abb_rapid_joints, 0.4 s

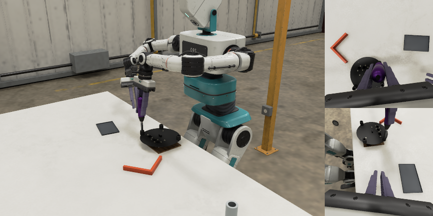R joints 16 80 -31 125 -85 57 -40, 365 -234 102, 16 52 -84, 96 -29 0, 12. L joints 96 10 -96 96 -95 85 -89, 442 -21 160, 18 1 -98, 6 -100 0, 33. Torso joints 348. Base. Camera 1081 1237 751, -48 -79 -38, -85 52 -2
T_ROB_R: MoveAbsJ [16.1,80.5,-31.0,125.1,-85.2,56.6,-40.3], vmax, fine, tool0;
T_ROB_R: g_MoveTo 12.3;
T_ROB_L: MoveAbsJ [95.7,9.5,-95.8,96.3,-95.2,84.7,-89.5], vmax, fine, tool0;
T_ROB_L: g_MoveTo 33.3;
Set_torso [348.0];
Set_base [0.0,0.0,0.0];

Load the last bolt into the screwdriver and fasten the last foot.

T_ROB_R: MoveAbsJ [16.2,80.3,-31.0,125.0,-85.2,56.7,-40.3], vmax, fine, tool0;
T_ROB_L: MoveAbsJ [95.1,9.6,-96.1,96.3,-95.4,84.2,-90.2], vmax, fine, tool0;
T_ROB_L: g_MoveTo 23.1;
